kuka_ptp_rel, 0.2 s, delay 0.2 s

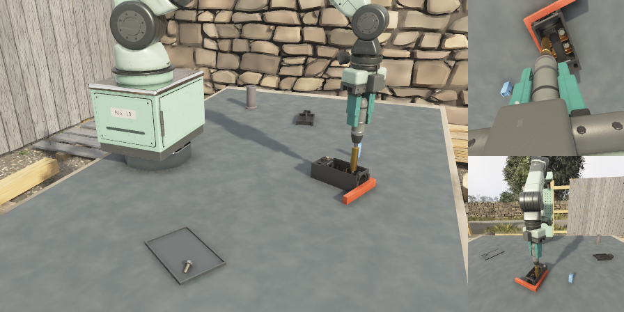R joints -17 49 -14 86 15 47 35, 552 45 170, 0 0 -100, -61 -79 0, 31. Camera 638 -919 476, -36 84 -40, 92 39 -1

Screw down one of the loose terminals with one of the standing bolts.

PTP_REL {A1 -0.08, A2 0.42, A3 0.06, A4 -0.26, A5 0.06, A6 -0.17, A7 0.13}
GRIP(20.6)
